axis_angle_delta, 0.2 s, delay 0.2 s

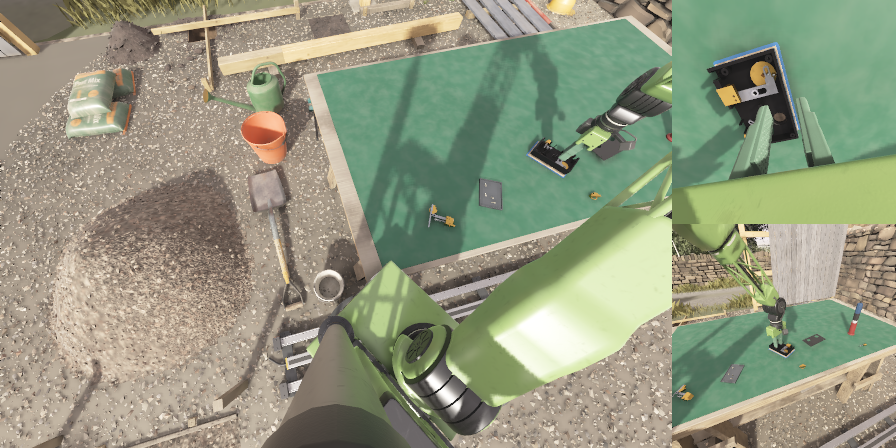R 912 45 64, 0 -2 -100, -100 -2 0, 29. Base. Camera -21 234 713, 25 26 -93, 72 -69 0

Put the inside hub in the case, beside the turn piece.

position: 0.0 0.0 0.0; rotation: -0.56 -0.83 0.04 0.1
base: -9.9 5.6 -1.0
